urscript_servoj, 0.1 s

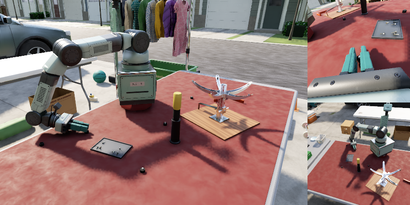R joints 149 87 -10 70 44 100 8, -272 -297 29, 95 -20 -25, -21 -98 0, 14. Camera -134 -1239 548, 18 90 -40, 98 -19 1
servoj([2.5995, 1.5182, -0.1806, 1.2189, 0.7741, 1.7416, 0.1478])
rq_move(217)

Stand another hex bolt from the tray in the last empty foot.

servoj([2.5992, 1.5155, -0.1808, 1.2218, 0.7739, 1.7416, 0.1476])
rq_move(198)
